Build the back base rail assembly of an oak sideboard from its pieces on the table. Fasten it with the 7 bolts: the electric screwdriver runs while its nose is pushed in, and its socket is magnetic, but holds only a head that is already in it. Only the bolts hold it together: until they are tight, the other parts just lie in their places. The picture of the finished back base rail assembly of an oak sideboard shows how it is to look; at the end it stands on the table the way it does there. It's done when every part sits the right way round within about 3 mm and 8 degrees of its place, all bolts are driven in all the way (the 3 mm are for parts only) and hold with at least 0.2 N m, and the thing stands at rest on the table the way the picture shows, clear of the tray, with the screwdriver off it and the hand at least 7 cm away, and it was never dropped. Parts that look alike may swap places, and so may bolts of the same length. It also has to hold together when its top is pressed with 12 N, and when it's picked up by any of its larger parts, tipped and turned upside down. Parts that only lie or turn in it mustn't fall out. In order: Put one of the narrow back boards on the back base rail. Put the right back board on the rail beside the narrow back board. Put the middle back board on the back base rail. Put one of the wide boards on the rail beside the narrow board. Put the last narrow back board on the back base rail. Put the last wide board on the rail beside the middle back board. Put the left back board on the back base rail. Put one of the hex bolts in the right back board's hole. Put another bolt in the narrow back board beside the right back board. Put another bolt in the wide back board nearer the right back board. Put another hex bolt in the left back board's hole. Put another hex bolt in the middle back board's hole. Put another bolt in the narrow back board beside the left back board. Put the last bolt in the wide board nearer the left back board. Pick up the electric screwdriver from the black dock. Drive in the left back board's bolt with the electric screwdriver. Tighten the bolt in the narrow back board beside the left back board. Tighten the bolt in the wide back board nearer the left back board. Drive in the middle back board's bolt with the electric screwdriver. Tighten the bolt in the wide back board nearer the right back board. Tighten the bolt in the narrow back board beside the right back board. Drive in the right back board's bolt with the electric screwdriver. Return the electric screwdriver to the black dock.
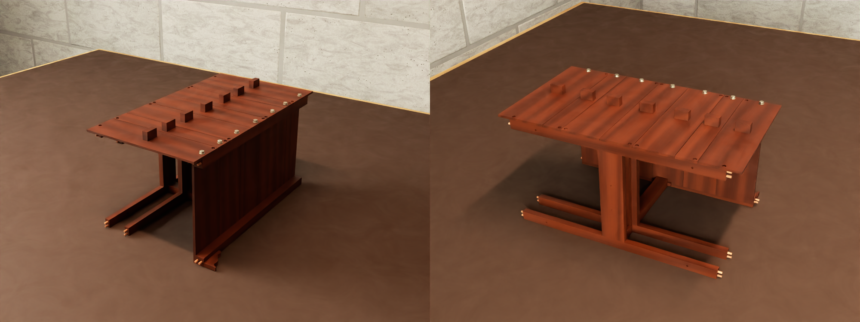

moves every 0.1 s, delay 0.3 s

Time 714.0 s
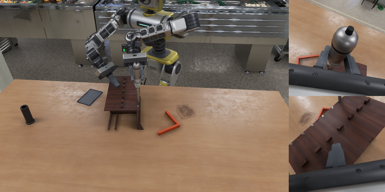C538 R464681508560566455440500420000e416661601 L493648471512557418401501486034e556598519

hold
hold
L500506499
hold
hold
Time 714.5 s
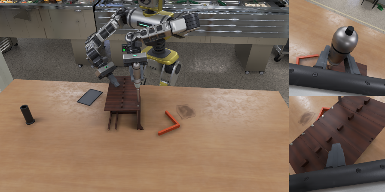C538 R464681508560566455440500420000e416661601 L493648471512557418401501486034e556598519

hold
hold
hold
hold
hold
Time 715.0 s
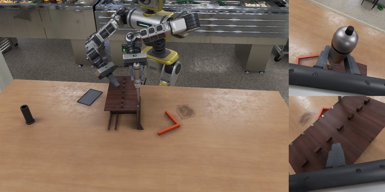C538 R464681508560566455440499420000e416661601 L493648471512556418401500485034e556598519

hold
hold
L500506499
hold
hold
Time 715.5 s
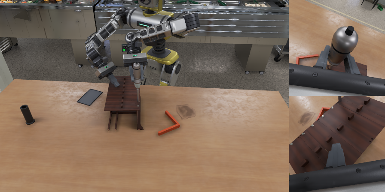C538 R464681508560566455440499420000e416661601 L493648471512556418401501486034e556598519

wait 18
L500505499
L500502499
L499499499
L499496499
L500493499
L500489499
L499487497
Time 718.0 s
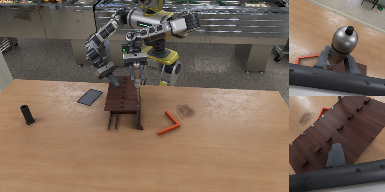C538 R464681508560566455440500420000e416661601 L493648471512557418401501486034e556598519

L499495486e499498501
L500499476
L501501474
L501500478
L500499487
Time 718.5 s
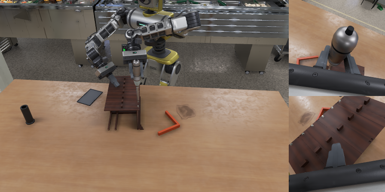C538 R464681508560566455440500420000e416661601 L493644467512557419401500486034e556597520

L499499495
hold
hold
hold
hold
